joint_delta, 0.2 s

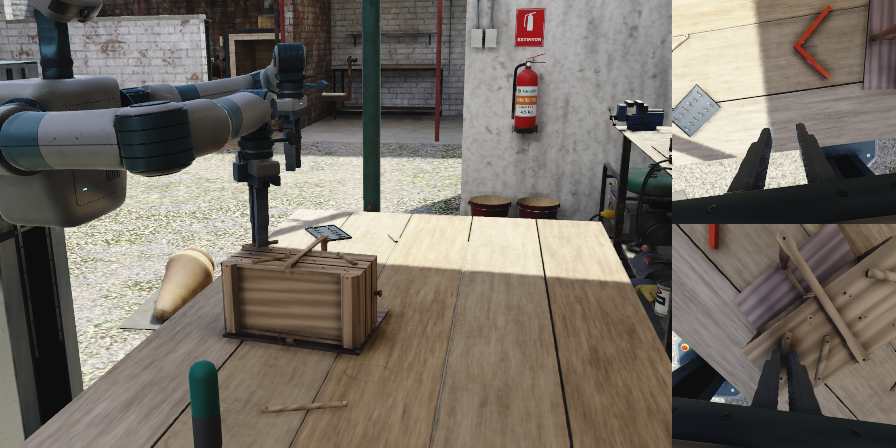R joints 95 25 -89 115 -85 91 -129, 506 -52 939, 0 -1 -100, 64 -77 1, 11. L joints 96 62 -75 125 -76 105 -114, 463 326 1022, 0 0 -100, 0 -100 0, 36. Torso joints 643. Base. Camera 962 -1292 1329, -23 94 -26, 97 23 -2

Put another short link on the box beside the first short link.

R491505497505490491499498 L500500500500500500500500 B500500500
